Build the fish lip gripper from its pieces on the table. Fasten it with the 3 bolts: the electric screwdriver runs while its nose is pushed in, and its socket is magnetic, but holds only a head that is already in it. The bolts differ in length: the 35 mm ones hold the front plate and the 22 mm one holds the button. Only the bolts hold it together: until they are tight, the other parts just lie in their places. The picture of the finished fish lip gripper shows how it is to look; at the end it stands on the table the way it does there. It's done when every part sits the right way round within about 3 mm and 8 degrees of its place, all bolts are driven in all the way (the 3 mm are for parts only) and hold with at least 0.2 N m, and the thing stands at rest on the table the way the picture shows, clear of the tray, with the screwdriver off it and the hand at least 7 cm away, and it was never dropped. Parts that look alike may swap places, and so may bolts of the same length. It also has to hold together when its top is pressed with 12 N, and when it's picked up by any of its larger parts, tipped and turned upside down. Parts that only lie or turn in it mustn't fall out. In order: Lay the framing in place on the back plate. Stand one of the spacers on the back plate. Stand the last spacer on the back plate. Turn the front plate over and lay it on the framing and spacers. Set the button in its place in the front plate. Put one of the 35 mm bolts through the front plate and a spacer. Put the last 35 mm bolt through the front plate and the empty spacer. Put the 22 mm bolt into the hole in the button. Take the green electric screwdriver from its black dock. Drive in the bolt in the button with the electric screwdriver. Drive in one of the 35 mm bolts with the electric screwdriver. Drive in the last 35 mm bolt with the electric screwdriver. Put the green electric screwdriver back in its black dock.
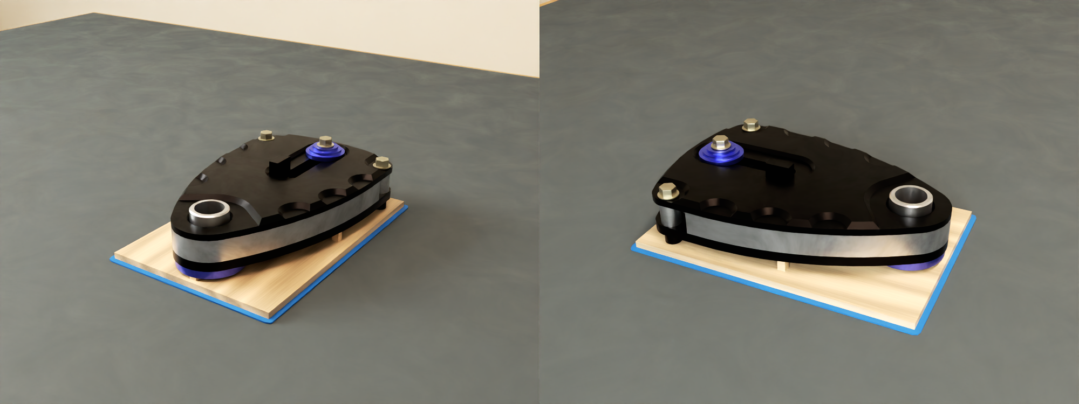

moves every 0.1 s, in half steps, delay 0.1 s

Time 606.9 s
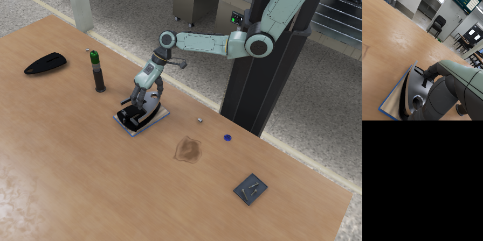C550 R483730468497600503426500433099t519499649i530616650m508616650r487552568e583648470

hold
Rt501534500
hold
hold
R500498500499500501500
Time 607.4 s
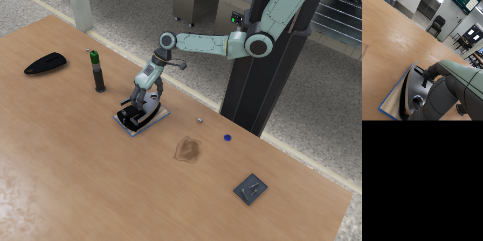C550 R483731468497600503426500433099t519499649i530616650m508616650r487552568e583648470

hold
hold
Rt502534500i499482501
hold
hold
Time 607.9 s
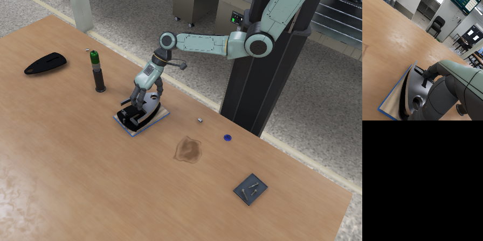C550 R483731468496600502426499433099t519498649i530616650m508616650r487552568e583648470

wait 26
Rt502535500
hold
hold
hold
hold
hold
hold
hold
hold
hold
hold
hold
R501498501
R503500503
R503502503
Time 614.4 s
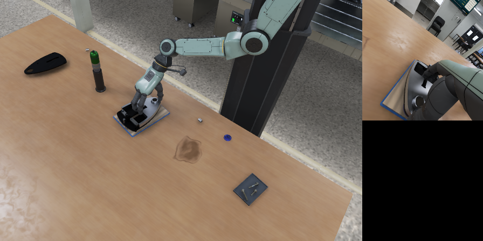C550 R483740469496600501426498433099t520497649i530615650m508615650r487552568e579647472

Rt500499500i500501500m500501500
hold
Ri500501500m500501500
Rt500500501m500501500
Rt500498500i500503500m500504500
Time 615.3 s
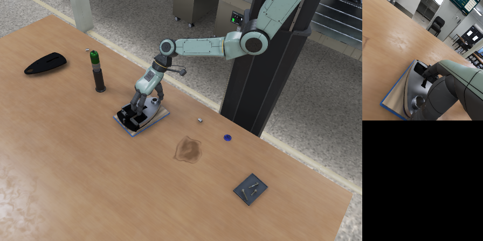C550 R483740469496600501426497433115t520488648i531622650m508625650r487551572e579647472

Rt500501500r500498505
Rm500500501r500498505
R500498500
R500492500m500499500
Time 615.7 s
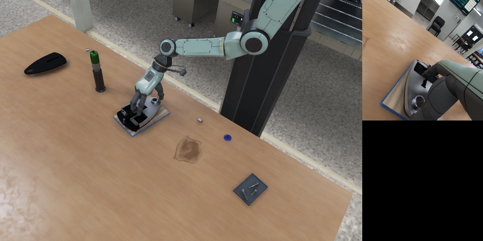C550 R483740469496600501426497433115t519489648i531624650m508627650r487548579e579647472

R500478497m500498500
R501464499m500497499
R501454499m500498500
R500450500
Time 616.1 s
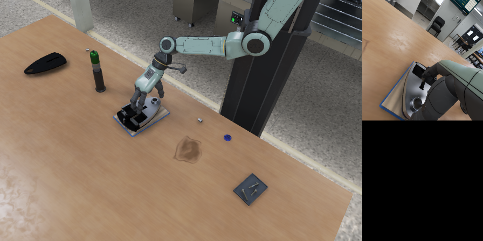C550 R483734469496600501426498433115t519489648i531624650m508624650r487548580e583648471

R500460500
R500474500
hold
R500498500
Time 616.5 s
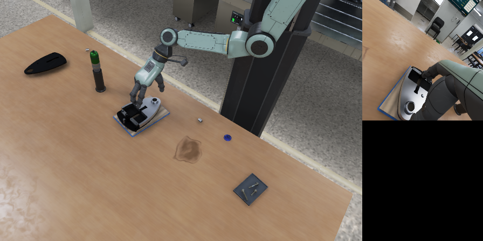C550 R484726469496600501426498433115t519489648i531624650m508624650r487548580e584649470

hold
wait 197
Ri499500500m500495500
Rt500499500i495500500m498472496
Ri492501499m498441474
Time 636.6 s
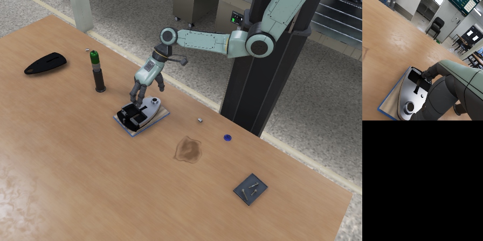C550 R484727469496600501426498433114t519489648i530624650m508620650r487548580e584649470

Rt500498500i492501499m500441455
Ri494501499m502466451
Rm502488471
hold
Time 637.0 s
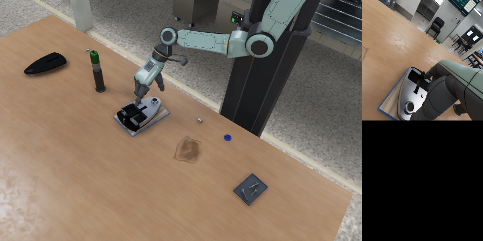C550 R484727469496600501426498433084t519487647i520625648m508554599r487548580e584649470

Rm500499494
hold
Rm500500497
hold
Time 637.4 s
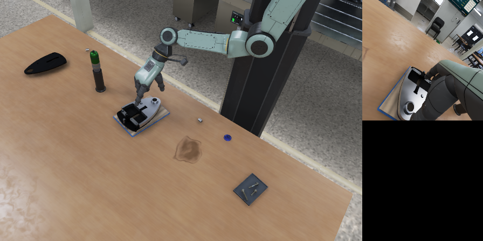C550 R484727469496600501426498433083t520487647i520625648m508553590r487548580e584649470

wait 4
Rt500506501i500494501
R507500499t500510501i500490501
R518500496499500499500t500512501i500489501
R540504492496500496500t500511500i500490500
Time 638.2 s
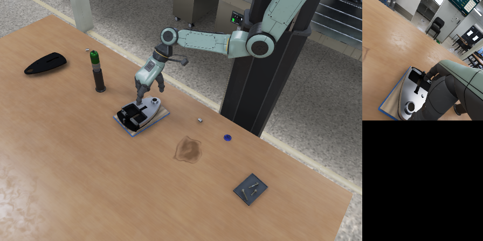C550 R485727468497600501426498433068t520497649i520615650m508553590r487548580e586649470

R560506486494500494500t500510500i500490500
R574510484494500494500t500510500i500490499
R578514482494500494500t500509497i500490494
R579516481493500493500t500510490i500490488
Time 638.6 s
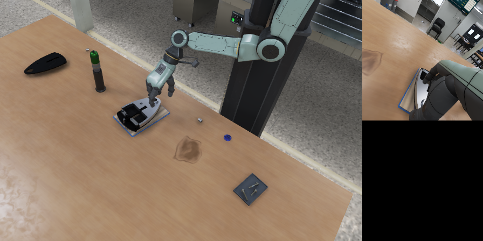C550 R501729465501600497426498433047t520510648i520600648m508553590r487548580e598650466

R578520482493500493500t501511484i501491485
R582526481493498493500t502508484i502491488
R584530480494498491500t502508490i502491493
R582532481494500491500t501508496i502491498
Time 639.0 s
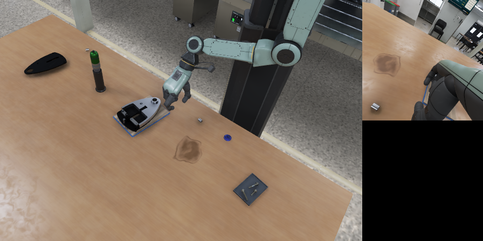C550 R519734460506599492426499433028t522523630i522587631m508553590r487548580e610650462

R577532484493500493500t500510499
R568534486494500494500i501495500
R561536488496500496500i500496500
R547536491497500494500t500500499
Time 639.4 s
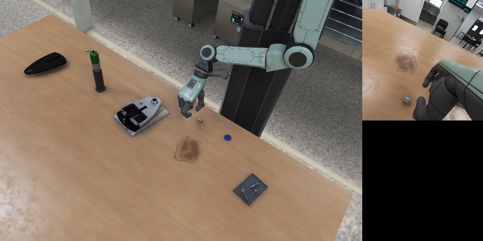C550 R535742457510599487426499433014t522533629i523579631m508553590r487548580e618649457

R533532493t500501500
R517522497499498499500t500499500
R506512500t500501500i500497499m500500499r500500499
R499504501t500502500i500500499m499500500r500500501
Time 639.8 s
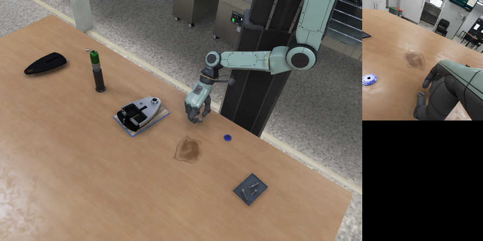C550 R539747456511598486426499432013t522533629i523577631m508553589r487548579e618649457

R500502500i500501500m500500501r500500501
Rm500500501
hold
Rr500500499
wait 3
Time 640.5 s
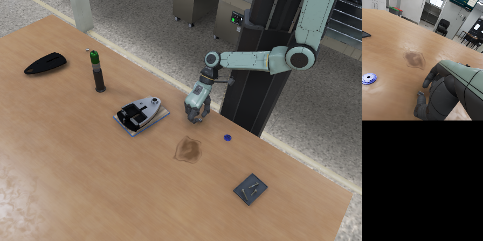C550 R539747456512598486426499432011t522535629i523578631m508552590r487548579e618649457

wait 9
R500502500
R500504500
R500508500
R500510500
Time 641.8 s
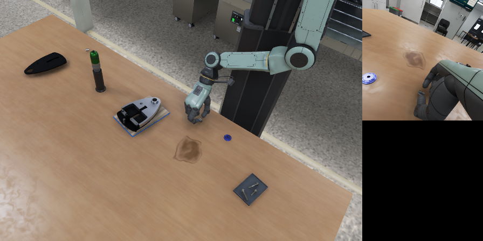C550 R540748456512598486426499432011t522535629i523578631m508552590r487548579e618649457

R501510501501502499500
R501510501
R500508500
R500504500
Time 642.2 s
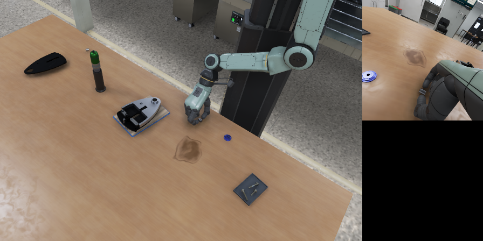C550 R540750456512598486426500433011t522535629i523578631m508552590r487548579e617649457

hold
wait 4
R500502500
Rt500501500i500499500
Rt500504500i500495500
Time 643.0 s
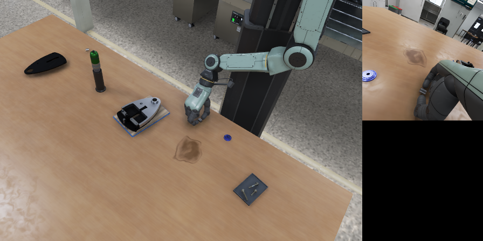C550 R540751456512598487426500433011t522535629i523578631m508552590r487548579e617649458

Rt500501499i500498499m500500499
Rt501503498i501497498m500499496r500500497
Rt500503499i500498499r500500496
Rm500500496
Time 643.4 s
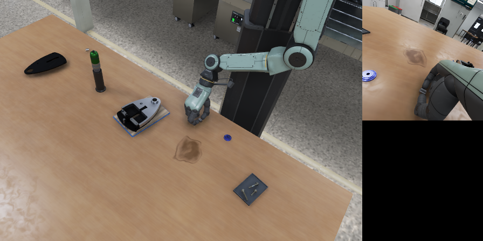C550 R540750456512598487426500433005t523539627i524574629m508552587r487548577e617649458

Rt500501500i500499500m500500496r500500497
Rt500501500i500498500m500500496r500500497
R500502500i500499500m500500496r500500497
Rt500502500i500498500m500500497r500501497
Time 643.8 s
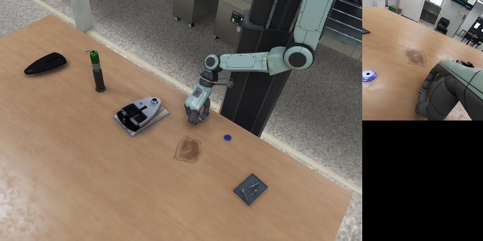C550 R540751456512598487426500433002t522540628i524572629m508552582r487548573e617649458

Ri500498500m500501497
Rt500502500r500501498
R500502500t500502499i500498499m500501498r500501498
Rt500503499r500502498
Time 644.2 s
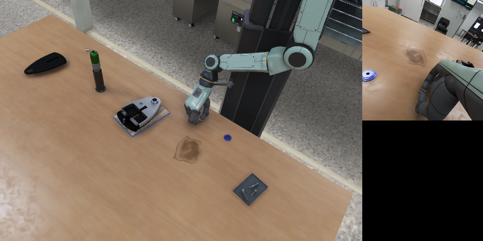C550 R540751456512598487426500433001t522542628i524571629m508553578r487550570e617650458

R500502500
Ri500498500
R500502500
hold
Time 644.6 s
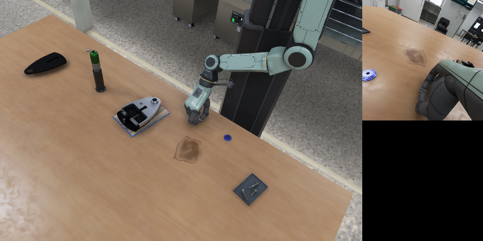C550 R540751456512598487426500433001t522542627i524571630m508553578r487551569e617650458

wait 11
Ri500497499
hold
hold
hold
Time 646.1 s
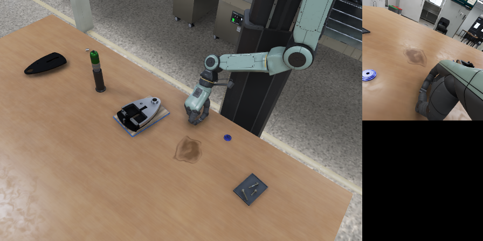C550 R540751456512598487426500433001t522542627i524570630m508553578r487551569e617650458

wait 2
R500500500
R500496500
R499490499503500497500
R499482499507498493500
R499476499514498489500
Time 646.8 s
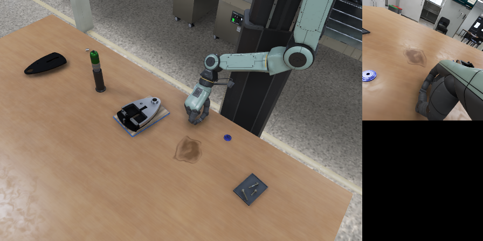C550 R540749456514598488426502433001t522542628i524570630m508553578r487551569e618649458

R497474497521498485500
R496476496526498483500t501503500
R496478496528502483500
R497482497528504486500
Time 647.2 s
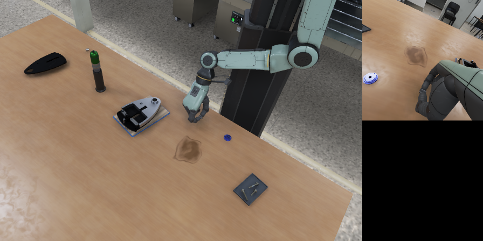C550 R540744457525597506428523434000t522542628i524570630m508553578r487551569e620649460

R497484497530506488500
R497486497533510490500
R497486497534512495500
R499490499531512497500
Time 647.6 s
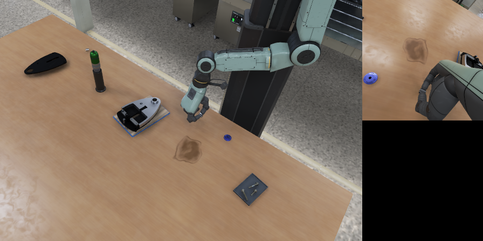C550 R540741458534590527427544447000t523542629i524570630m508553578r487551569e621649465

R499494499530512502500
R500494497530512505500
R500496497530512507500
R500498497531512512500
